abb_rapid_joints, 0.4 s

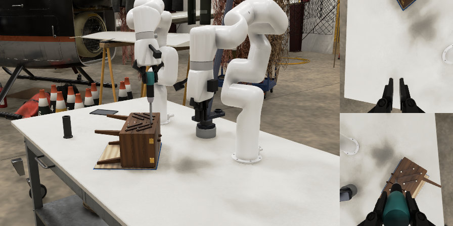R joints 9 -4 39 103 10 69 143, 368 75 351, 3 22 -98, 99 -13 0, 36. L joints -18 -26 2 133 1 73 89, 393 425 281, 1 0 -100, -96 -27 -1, 12. Camera 1191 1366 635, -56 -78 -27, -81 58 -2
T_ROB_R: MoveAbsJ [9.3,-3.9,39.1,103.3,10.1,69.3,143.0], vmax, fine, tool0;
T_ROB_R: g_MoveTo 36.4;
T_ROB_L: MoveAbsJ [-17.8,-25.9,1.7,133.1,0.6,72.7,89.3], vmax, fine, tool0;
T_ROB_L: g_MoveTo 12.2;

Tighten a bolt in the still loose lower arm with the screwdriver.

T_ROB_R: MoveAbsJ [9.6,-1.9,39.5,98.6,8.4,73.2,144.6], vmax, fine, tool0;
T_ROB_R: g_MoveTo 27.0;
